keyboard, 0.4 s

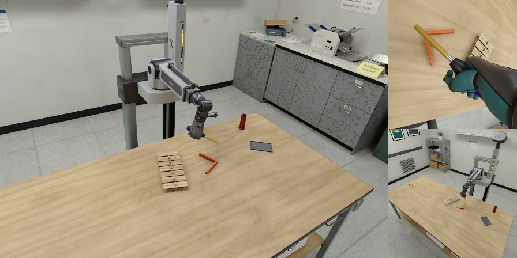R 66 914 1317, -22 79 57, -8 56 -82, 0, tips 36 64 103, 19 31 74, 5 29 74, -8 26 68, -20 28 67. Base. Camera 1815, 4 55 84, 100 -6 0

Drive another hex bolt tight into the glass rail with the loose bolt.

> d73 f4 w53 i7 e7 l6 index 0 1 0
